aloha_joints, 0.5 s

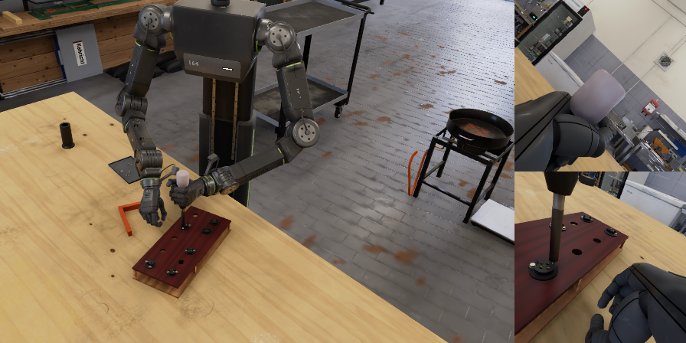R joints 14 17 -41 87 11 -45 50, 496 -35 787, 0 37 -93, 100 0 0, 2, tips 14 29 90, 15 50 91, 5 37 62, -8 34 56, -18 33 50. L joints 26 28 -64 84 -116 -26 -120, 532 -9 960, 26 -96 7, -96 -26 -12, 0, tips 29 -53 86, 17 -30 59, 5 -29 59, -7 -26 55, -18 -25 53. Torso joints 817. Base. Camera 1541 431 1787, -81 -14 -57, -22 97 8
[0.448, 0.492, -1.114, 1.462, -2.025, -0.458, -2.086, 0.00, 0.029, -0.053, 0.086, 0.017, -0.030, 0.059, 0.005, -0.029, 0.059, -0.007, -0.026, 0.055, -0.018, -0.025, 0.053, 0.237, 0.292, -0.714, 1.513, 0.189, -0.792, 0.867, 0.03, 0.014, 0.029, 0.090, 0.015, 0.050, 0.091, 0.005, 0.037, 0.062, -0.008, 0.034, 0.056, -0.018, 0.033, 0.050, 0.817, 0.000, 0.000, 0.000]

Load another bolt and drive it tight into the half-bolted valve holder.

[0.454, 0.479, -1.130, 1.432, -2.038, -0.473, -2.072, 0.00, 0.028, -0.055, 0.085, 0.017, -0.039, 0.048, 0.005, -0.037, 0.049, -0.009, -0.035, 0.044, -0.018, -0.033, 0.037, 0.238, 0.291, -0.714, 1.510, 0.190, -0.791, 0.867, 0.03, 0.014, 0.029, 0.090, 0.015, 0.050, 0.091, 0.005, 0.037, 0.062, -0.008, 0.034, 0.055, -0.017, 0.033, 0.050, 0.817, 0.000, 0.000, 0.000]
